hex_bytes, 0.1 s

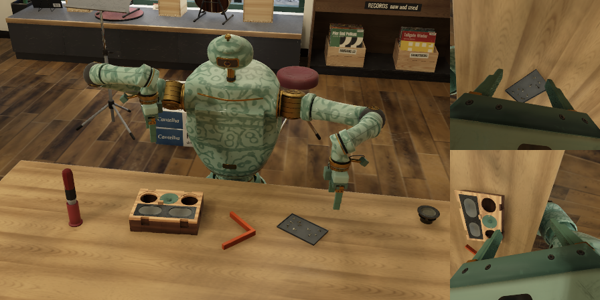R -260 846 1592, 0 100 0, -27 0 96, 100. L 375 973 1372, -1 100 1, -2 1 -100, 88. Base. Camera 1089, 0 50 87, 100 -1 0

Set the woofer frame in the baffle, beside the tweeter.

80080080080080080017D9187EC7FC800800800331800800800
